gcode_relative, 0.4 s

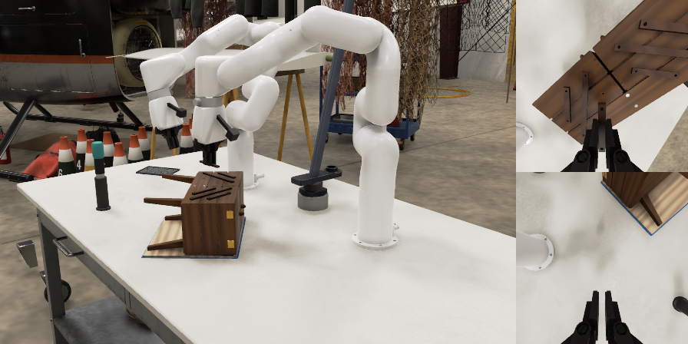R 305 -378 196, -9 30 -95, 98 18 -4, 8. L 370 -26 225, 0 -6 -100, 98 21 -1, 8. Camera 1191 1366 635, -56 -78 -27, -81 58 -2

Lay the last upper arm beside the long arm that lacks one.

T1 G91 G1 X-14.8 Y-90.1 Z-24.7 A-10.0 B4.0 C-19.2 S9.0
T2 G91 G1 X-2.9 Y-4.2 Z-16.4 A2.7 B0.2 C-4.7 S0.0
